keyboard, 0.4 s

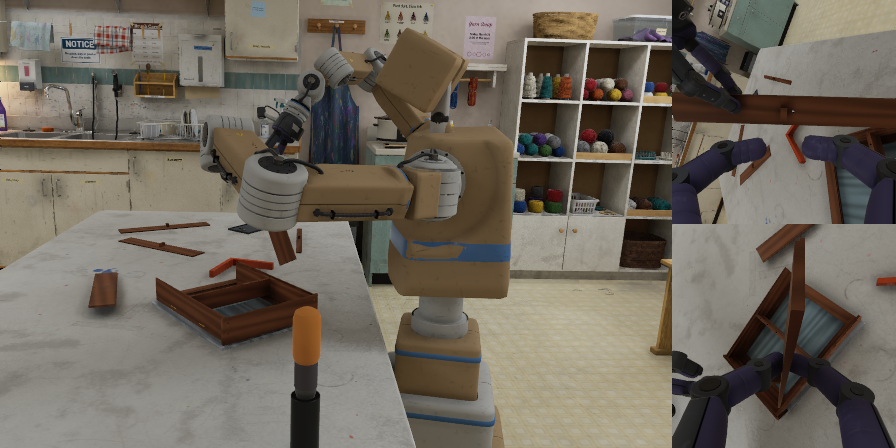R -169 197 1379, -47 83 -30, 17 42 89, 0, tips 0 -6 144, 0 8 145. L -165 217 1273, 18 42 89, 42 79 -45, 25, tips 0 21 130, 0 -21 130. Base. Camera 506, 1 23 97, 100 -3 0

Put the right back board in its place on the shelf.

R> a1 B 1 -12 -5.6
